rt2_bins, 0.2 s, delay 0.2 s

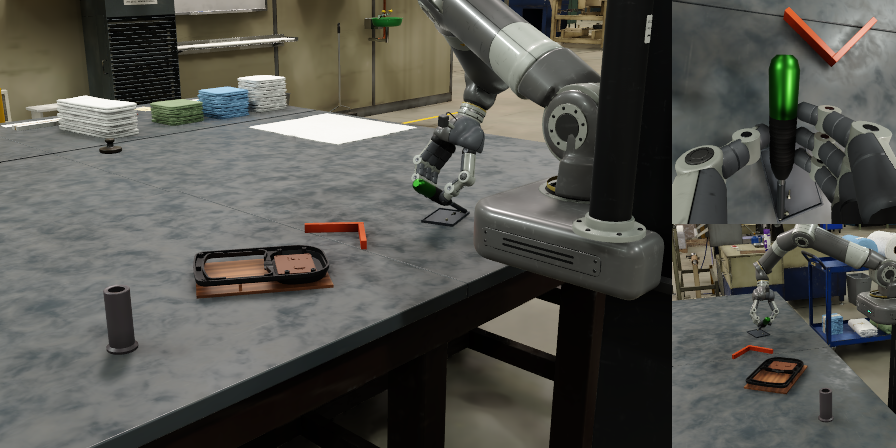R 569 -254 85, 10 48 -87, 99 0 11, 24, tips 0 -26 175, 30 21 178, 0 21 178, -30 22 178. Base. Camera -533 1065 542, 70 -64 -30, -68 -73 -1

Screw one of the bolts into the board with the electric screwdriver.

0 129 130 124 121 151 139 239 128 128 128 128 128 128 128 128 128 128 128 128 128 128 128
